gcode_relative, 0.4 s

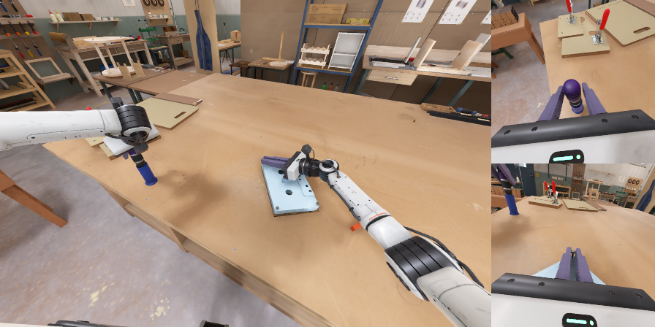R 693 -5 52, 47 81 -33, 86 -51 -1, 11. L 558 476 157, 36 61 -71, 86 -51 0, 46. Base. Camera 152 11 530, 72 9 -68, 13 -99 0

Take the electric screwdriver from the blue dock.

T1 G91 G1 X0.0 Y0.0 Z0.0 A0.0 B0.0 C0.0 S6.7
T2 G91 G1 X0.2 Y0.6 Z-0.3 A0.0 B-0.3 C0.0 S5.8
